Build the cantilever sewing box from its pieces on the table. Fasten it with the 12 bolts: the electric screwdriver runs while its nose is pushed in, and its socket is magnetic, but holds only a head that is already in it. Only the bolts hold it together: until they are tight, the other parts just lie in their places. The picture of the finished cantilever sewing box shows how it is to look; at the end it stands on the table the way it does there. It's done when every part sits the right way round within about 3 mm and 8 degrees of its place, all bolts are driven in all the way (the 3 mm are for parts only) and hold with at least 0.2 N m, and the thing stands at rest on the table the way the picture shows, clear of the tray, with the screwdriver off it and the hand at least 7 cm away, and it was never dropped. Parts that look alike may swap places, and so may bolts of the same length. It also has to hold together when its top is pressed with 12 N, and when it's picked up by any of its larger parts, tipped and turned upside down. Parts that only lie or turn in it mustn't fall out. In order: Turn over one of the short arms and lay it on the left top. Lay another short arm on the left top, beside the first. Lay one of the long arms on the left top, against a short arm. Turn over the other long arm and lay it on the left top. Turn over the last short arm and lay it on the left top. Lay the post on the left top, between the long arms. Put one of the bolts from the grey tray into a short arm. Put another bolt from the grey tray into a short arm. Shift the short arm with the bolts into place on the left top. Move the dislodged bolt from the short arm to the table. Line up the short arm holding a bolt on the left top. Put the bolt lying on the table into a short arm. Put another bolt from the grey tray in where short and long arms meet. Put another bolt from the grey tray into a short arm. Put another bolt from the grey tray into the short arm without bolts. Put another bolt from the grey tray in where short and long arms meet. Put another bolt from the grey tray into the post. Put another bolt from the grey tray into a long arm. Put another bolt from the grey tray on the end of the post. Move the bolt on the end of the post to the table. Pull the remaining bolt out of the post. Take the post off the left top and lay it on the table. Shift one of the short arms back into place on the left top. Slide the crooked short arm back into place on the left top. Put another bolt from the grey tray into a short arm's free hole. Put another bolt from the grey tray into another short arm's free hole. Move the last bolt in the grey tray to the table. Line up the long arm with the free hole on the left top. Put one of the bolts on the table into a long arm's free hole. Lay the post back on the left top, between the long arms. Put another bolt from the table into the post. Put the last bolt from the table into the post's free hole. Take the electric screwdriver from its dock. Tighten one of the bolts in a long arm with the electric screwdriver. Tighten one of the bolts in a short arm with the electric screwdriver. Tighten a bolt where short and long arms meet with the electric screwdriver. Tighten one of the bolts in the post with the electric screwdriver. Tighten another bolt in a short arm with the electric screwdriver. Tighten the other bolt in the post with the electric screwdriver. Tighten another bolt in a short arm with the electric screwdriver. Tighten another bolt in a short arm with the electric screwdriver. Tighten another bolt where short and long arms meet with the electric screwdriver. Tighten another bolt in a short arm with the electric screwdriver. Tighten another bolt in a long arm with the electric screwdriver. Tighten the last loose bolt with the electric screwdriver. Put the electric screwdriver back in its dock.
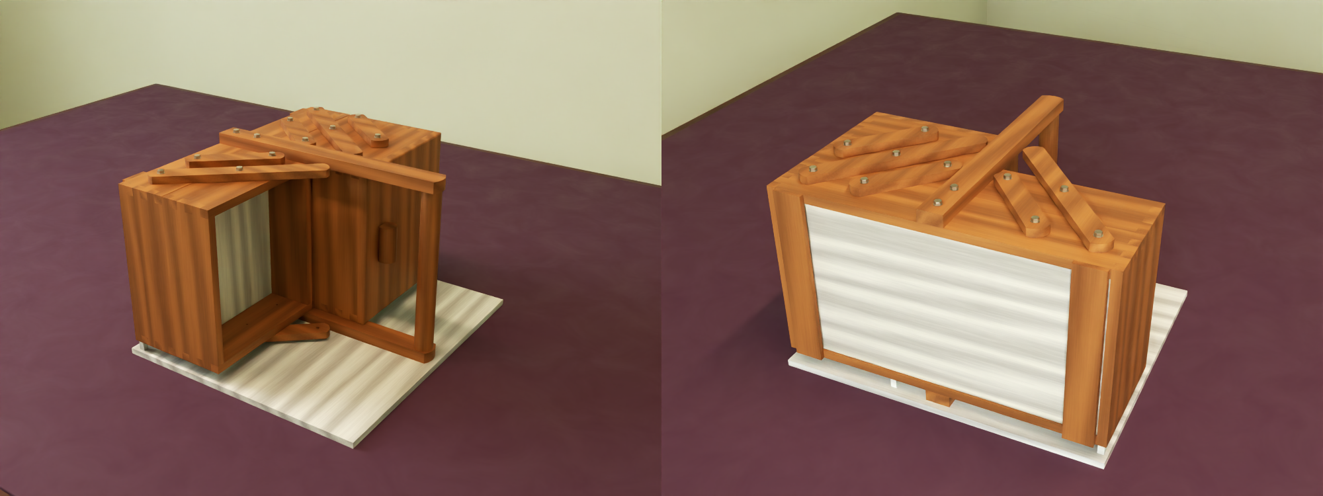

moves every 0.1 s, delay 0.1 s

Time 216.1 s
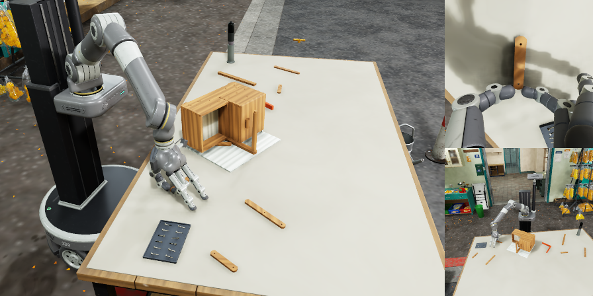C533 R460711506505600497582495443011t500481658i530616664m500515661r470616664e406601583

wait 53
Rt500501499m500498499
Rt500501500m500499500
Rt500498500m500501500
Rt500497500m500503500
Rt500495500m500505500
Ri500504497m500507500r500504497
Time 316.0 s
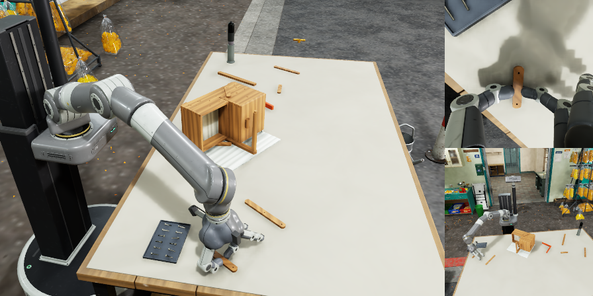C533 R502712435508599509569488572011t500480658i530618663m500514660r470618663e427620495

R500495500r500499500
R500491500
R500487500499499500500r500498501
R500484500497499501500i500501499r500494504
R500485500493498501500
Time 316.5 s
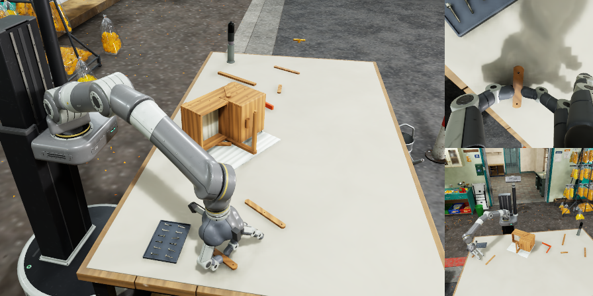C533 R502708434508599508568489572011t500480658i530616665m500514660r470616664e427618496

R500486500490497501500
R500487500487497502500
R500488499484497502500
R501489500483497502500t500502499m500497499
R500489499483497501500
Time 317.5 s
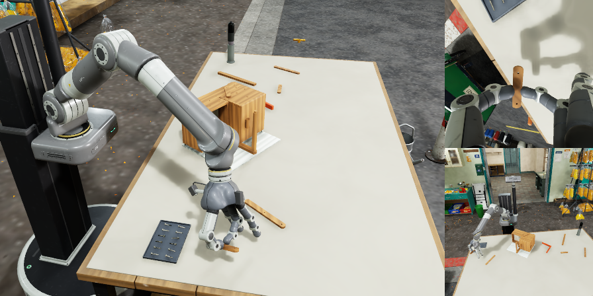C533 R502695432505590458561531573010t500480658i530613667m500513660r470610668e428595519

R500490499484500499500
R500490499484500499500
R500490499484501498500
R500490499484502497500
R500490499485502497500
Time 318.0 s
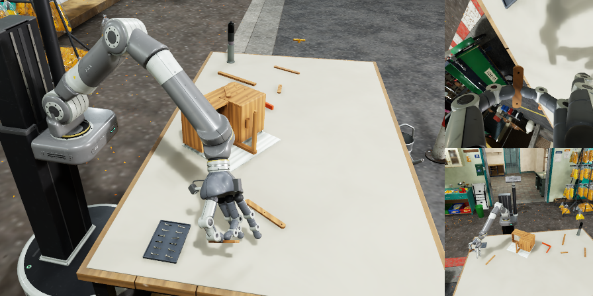C533 R502689431507574433562549561010t500480658i530613667m500513660r470610668e432591535

R500490498486502498500
R500492498487503498500
R500493499489503497500
R500495500492501498500
R500498499
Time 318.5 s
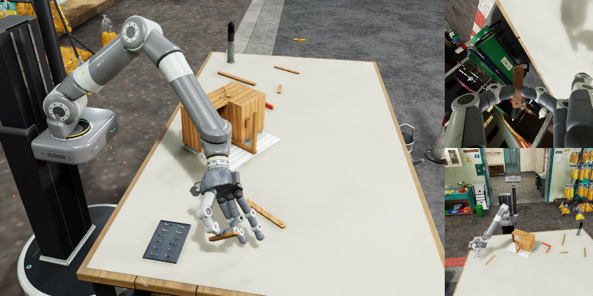C533 R502684429507555417568558545010t500481658i530613667m500513660r470610668e441596552

R500500499498501500500
hold
R500500501500500500500
hold
hold
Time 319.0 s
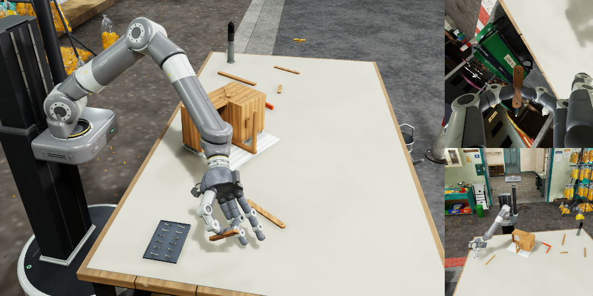C533 R502683429507552415568560542010t500481658i530613667m500513660r470610668e443598555

Re496496493
hold
hold
hold
hold
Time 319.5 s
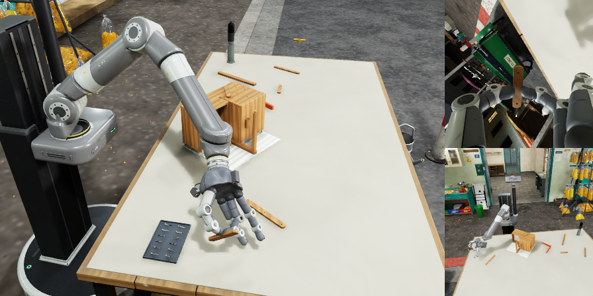C533 R502683429507552415568560542010t500481658i530613667m500513660r470610668e441597553

hold
hold
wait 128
R500499503501499500500
R499497508502498501500
R498493517503497501500
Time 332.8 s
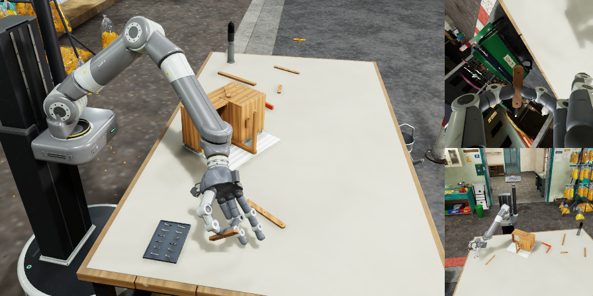C533 R502683430508552415568559543010t500481658i530613667m500513660r470610668e441596553

R497490527504496501500
R496486535506495502500
R495484541508494503500
R495484545509493503500
R495484546509493503500
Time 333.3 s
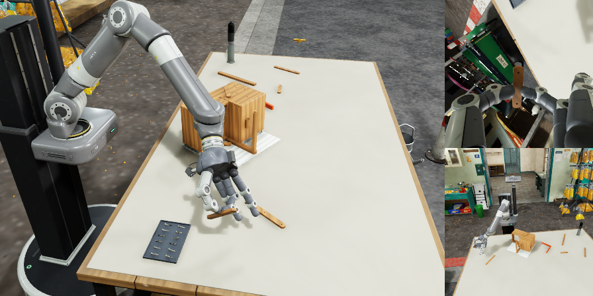C533 R500677446513560421562557554010t500481658i530613667m500513660r470610668e428583557

R496484545509493504500
R496484545509493504500
R495485545510493504500
R496485545510494504500
R497485545510494504500
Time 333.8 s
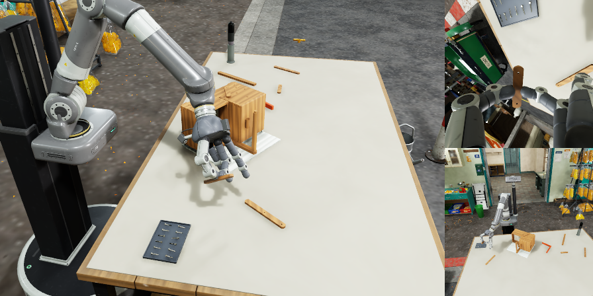C533 R498669472520573435549550571009t500481658i530613667m500513660r470610668e408570558

R498484545509494504500
R497484545509494504500
R497484545510494504500
R497484545510495504500
R496483546510495504500
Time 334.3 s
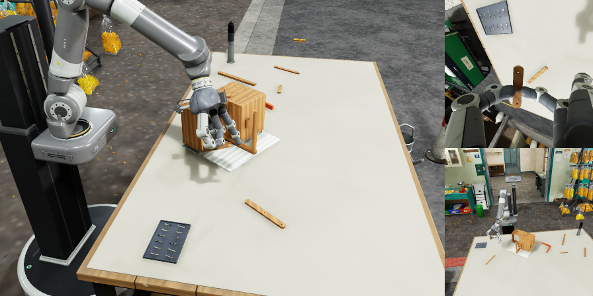C533 R496660498522584451536540584009t500481658i530613667m500513660r470610668e393565558

R496484547510495505500
R495485547510495505500
R496487547510495505500
R497489547510495505500
R498494547510495505500
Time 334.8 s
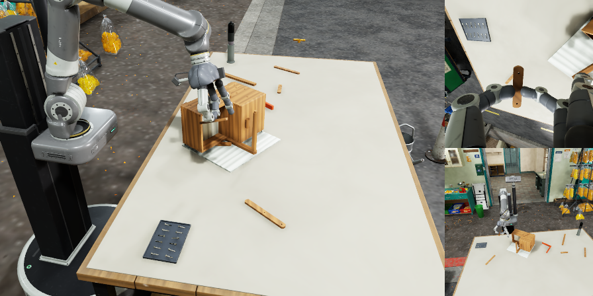C533 R493652524519593469525526593009t500481658i530613667m500513660r470610668e386563560

R498499547510495505500
R497502548510495505500
R498503548511496505500
R498503548511496505500
R497504547510496506500
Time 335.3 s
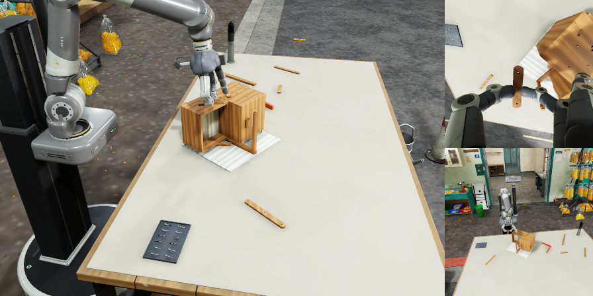C533 R492651551513598488514510598009t500481658i530613667m500513660r470610668e386563561

R496503548510496506500
R496503548510496505500
R496503544509497505500
R497502538508498505500
R498502528506498504500
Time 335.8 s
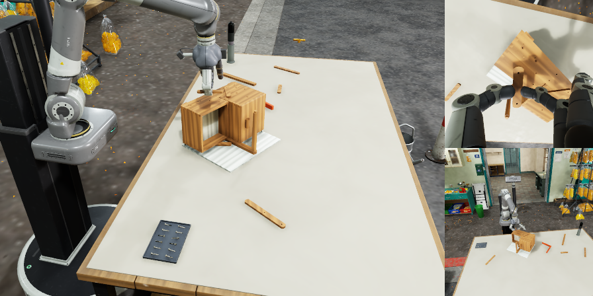C533 R490652577503600506507494600009t500481658i530613667m500513660r470610668e391564564

R499501518505498502500
R500500511503499501500
hold
R500500501
R500500500501500500500
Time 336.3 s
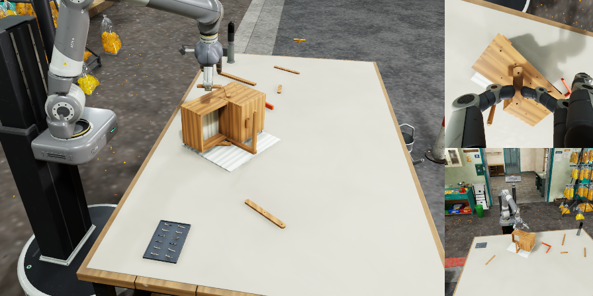C533 R489653587498599513505487599009t500481658i530613667m500513660r470610668e394565565

hold
R500500499
hold
hold
hold
hold
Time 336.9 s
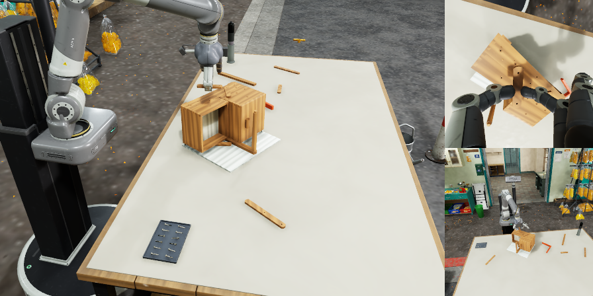C533 R489653587498599514505487599009t500481658i530613667m500513660r470610668e394565565

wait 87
R500502500
R499509500
R499515500
R500517500
R499516499500500499500
R499514499
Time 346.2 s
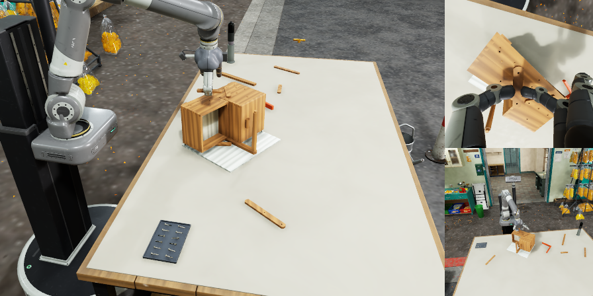C533 R489658587498599514505487599009t500481658i530613667m500513660r470610668e395565565

R499512500
R500511500
R500508500
hold
hold
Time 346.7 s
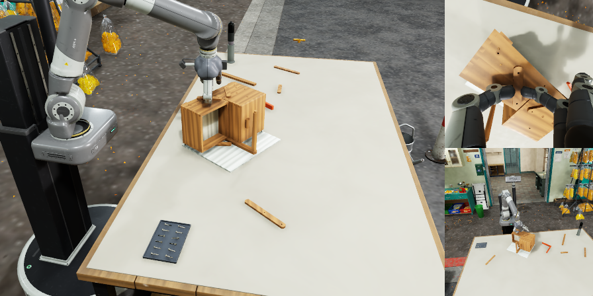C533 R489665587499599513505487599009t500481658i530613667m500513660r470610668e396566565

R500500500
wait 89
R499501500
R499503500
R500503500
R501503500
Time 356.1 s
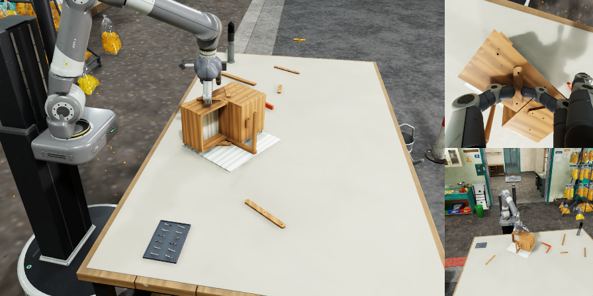C533 R488666587499599514505487599009t500481658i530613667m500513660r470610668e396566565

hold
R500501500
hold
hold
hold
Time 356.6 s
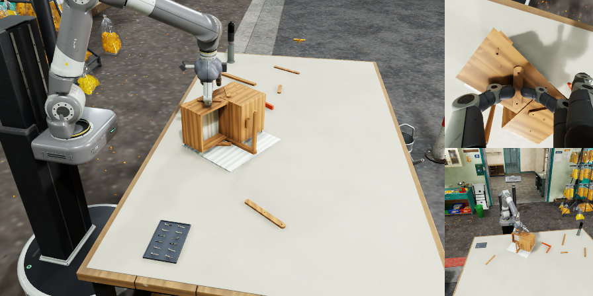C533 R489667587499599514505487599009t500481658i530613667m500513660r470610668e397566565

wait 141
Rt500501499i500503498
Rt500501500i500501499m500499500
Rt500499500i500499500m500501500
Rt500498500i500499501m500503500
Rt500496500i500498502m500504500
Rt500497500m500504500r500501499
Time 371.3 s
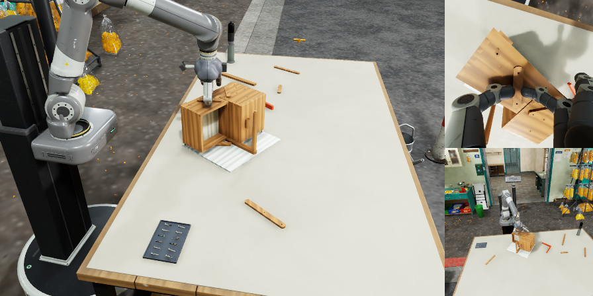C533 R489667587499599514505487599011t500480658i530613667m500514660r470610668e397566565

Rt500499500i500505496m500503500r500507495
Rt500501500m500502500r500511492
Ri500506495r500511492
Ri500505496r500508494
R500499500i500505496r500505496
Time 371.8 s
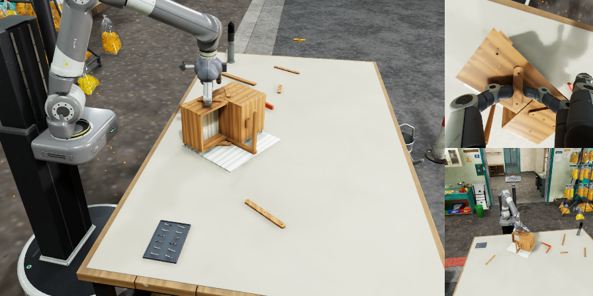C533 R489667587499599514505487599017t500478658i530615665m500518660r470620661e397566565

R500497499i500506495
R500494499
R501491497500501500500i500505496
R502488494t500496500m500504500
R505487487500503500500t500495500m500506500
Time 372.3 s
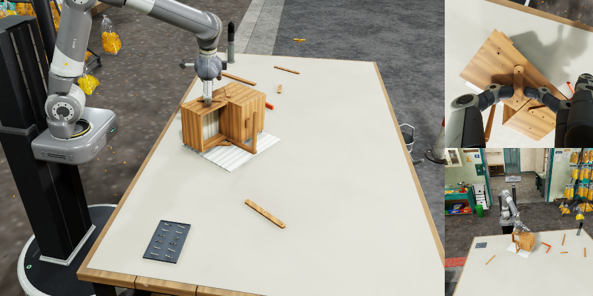C533 R489664587499599514505486599017t500479658i530618663m500519660r470625657e396566565

R509488479500505500500i500505496m500505500
R513492469500507500500i500504496
R516496462500508500500
R518498457500509500500
R520500454500510500500
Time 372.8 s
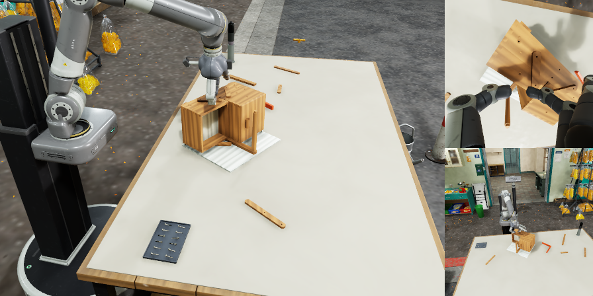C533 R495659573501599514516486598026t500474658i530624658m500524660r470625657e398566562

R520502454499510500500
R519503455499509500500
R518503455499509500500
R518502455500510499500
R518504457500510499500
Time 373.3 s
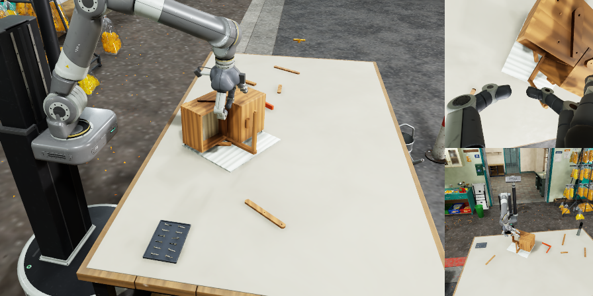C533 R505660547503599513534487593027t500474658i530625657m500524660r470625657e409571557

R517507457499509500500
R517512458499509500500
R517517460499509499500
R517523462499508499500
R517528463499507499500
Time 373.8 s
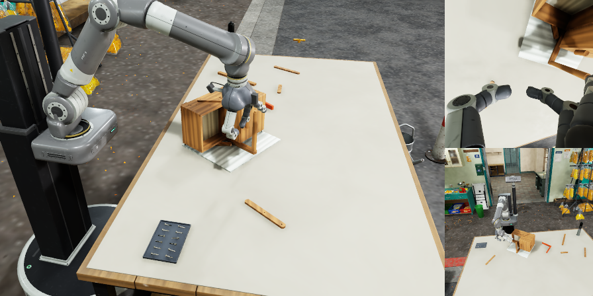C533 R515665523505599512550488586027t500474658i530625657m500524660r470625657e421578549

R516531463500507499500
R515531465500508499500
R516530465499508499500
R516529464499508499500
R515530464499507499500
